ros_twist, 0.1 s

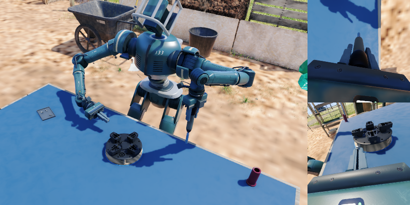R 414 -89 82, 9 97 -20, 100 -10 -2, 3. L 372 376 285, 0 1 -100, -91 41 0, 35. Base. Camera 1268 615 980, -74 -36 -57, -48 87 7

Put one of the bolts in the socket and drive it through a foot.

right_twist: {linear: {x: 0.001, y: 0.042, z: -0.004}, angular: {x: 0.00, y: 0.00, z: 0.00}}
right_gripper: {position: 0.000}
left_twist: {linear: {x: 0.024, y: -0.228, z: -0.005}, angular: {x: 0.00, y: 0.00, z: 0.00}}
left_gripper: {position: 0.000}
cmd_vel: {linear: {x: 0.000, y: 0.000}, angular: {z: 0.00}}
